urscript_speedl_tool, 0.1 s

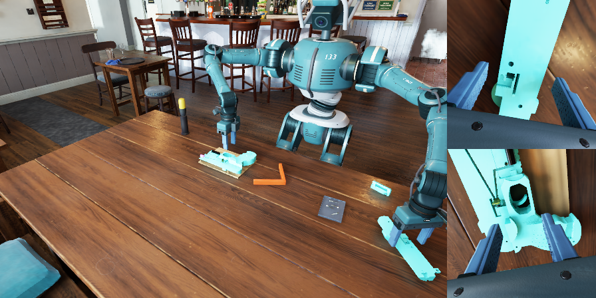R 13 576 1020, 2 100 0, 59 -2 80, 49. L 525 634 523, 0 100 0, -100 0 -8, 78. Base. Camera 1443, -1 51 86, 100 3 0

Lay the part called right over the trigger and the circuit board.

speedl(in_tool([0.000, 0.000, 0.000, 0.00, 0.00, 0.00]), a=5) # right
rq_move(142) # right
speedl(in_tool([0.000, 0.000, 0.020, 0.00, 0.00, 0.00]), a=5) # left
rq_move(73) # left
set_base([0.000, 0.000, 0.00])
